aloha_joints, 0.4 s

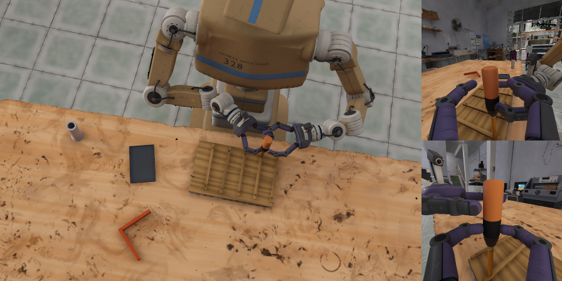R joints 35 17 -88 119 36 -30 109, 363 101 146, 63 78 1, 78 -63 -1, 23, tips 0 -20 129, 0 20 129. L joints 6 32 2 131 -55 9 142, 356 103 189, 36 -93 0, -93 -36 0, 55, tips 0 36 146, 0 -35 147. Torso joints 388. Base. Camera 995 -35 1742, -37 -4 -93, -16 99 2
[0.102, 0.558, 0.038, 2.280, -0.963, 0.153, 2.486, 0.44, 0.000, 0.036, 0.146, 0.000, -0.035, 0.147, 0.613, 0.291, -1.534, 2.076, 0.621, -0.517, 1.908, 0.19, 0.000, -0.020, 0.129, 0.000, 0.020, 0.129, 0.388, 0.000, 0.000, 0.000]

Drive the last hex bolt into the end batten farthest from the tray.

[-0.021, 0.647, 0.185, 2.300, -0.952, 0.297, 2.500, 0.44, 0.000, 0.036, 0.146, 0.000, -0.036, 0.147, 0.645, 0.334, -1.517, 2.078, 0.581, -0.509, 2.105, 0.07, 0.000, -0.008, 0.123, 0.000, -0.001, 0.118, 0.387, 0.000, 0.000, 0.000]
